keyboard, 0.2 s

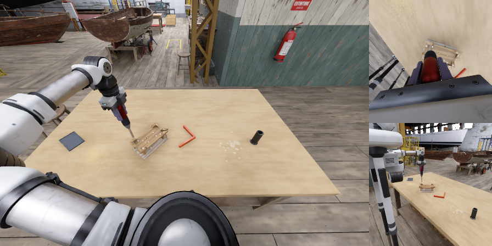R -295 395 432, 0 100 0, 15 0 99, 36. Base. Head 0 46. Camera 678, 0 72 69, 100 0 0

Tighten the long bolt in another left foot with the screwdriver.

> a5 f5 s1 x36
